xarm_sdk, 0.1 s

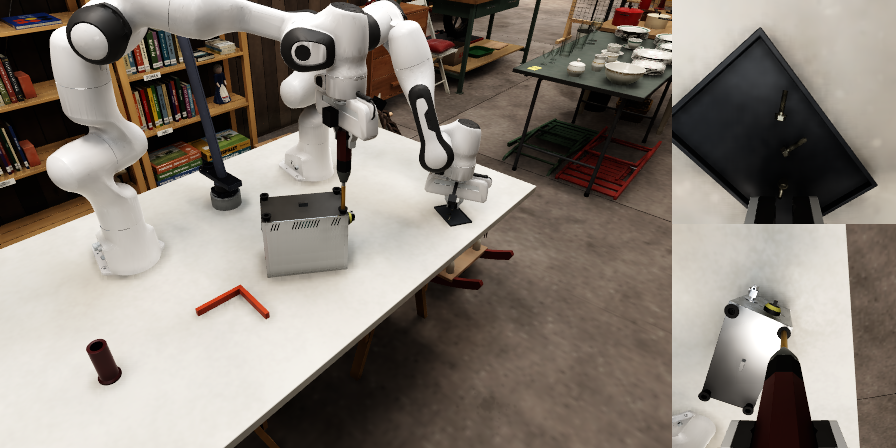R 513 38 394, -1 0 -100, 98 -21 -1, 34. L 576 504 23, 2 -5 -100, -92 -40 1, 10. Camera 1175 -676 847, -57 58 -58, 72 70 0
right.set_servo_cartesian([512.8, 37.9, 394.1, -179.6, 0.1, 77.7])
right.set_gripper_position(357)
left.set_servo_cartesian([575.9, 504.4, 23.1, 179.6, -3.2, -66.6])
left.set_gripper_position(111)

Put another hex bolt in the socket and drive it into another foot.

right.set_servo_cartesian([512.9, 37.8, 393.9, -179.8, -0.3, 77.7])
right.set_gripper_position(252)
left.set_servo_cartesian([575.8, 504.9, 23.1, 179.6, -3.2, -66.6])
